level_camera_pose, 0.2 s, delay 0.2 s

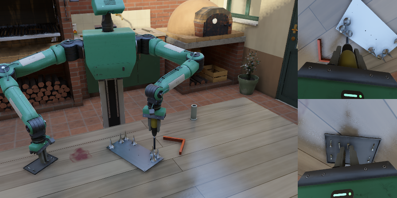R -572 854 1115, 0 100 0, -28 0 -96, 12. L 14 711 1173, -1 100 -2, -95 0 32, 34. Base. Camera 1637, -1 42 91, 100 2 0
R357713529500600500472500404012 L504678543499600498405500532034 B500500500

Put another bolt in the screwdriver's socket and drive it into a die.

R357714529500600500462500407012 L503678543499600499405500532000
